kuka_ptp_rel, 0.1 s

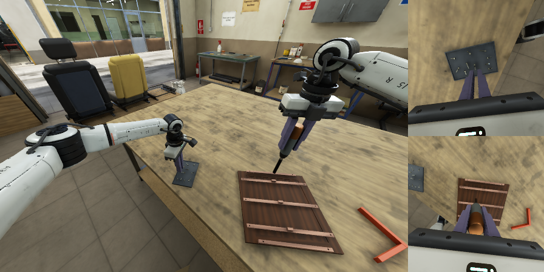R joints 98 32 -82 77 -86 103 42, 536 -191 1033, 0 0 -100, 7 -100 0, 30. L joints 77 33 -92 72 -98 79 -54, 548 216 799, -1 0 -100, -100 8 1, 10. Torso joints 357. Base. Camera 155 17 1338, 77 15 -62, 20 -98 0

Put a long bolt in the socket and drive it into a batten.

R: PTP_REL {A1 -0.16, A2 -2.82, A3 -0.02, A4 -0.90, A5 0.01, A6 -0.32, A7 0.23}
R: GRIP(0.3)
